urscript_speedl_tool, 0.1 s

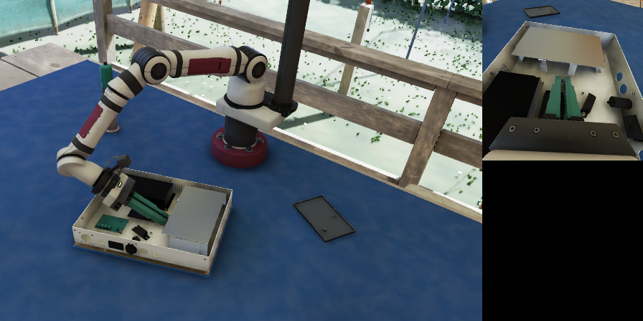R -122 741 768, 84 53 -11, -13 0 -99, 6. Camera 768, 6 58 81, 100 -9 0

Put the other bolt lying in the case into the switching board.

speedl(in_tool([0.047, -0.007, -0.029, 0.02, -0.03, 0.02]), a=5)
rq_move(255)
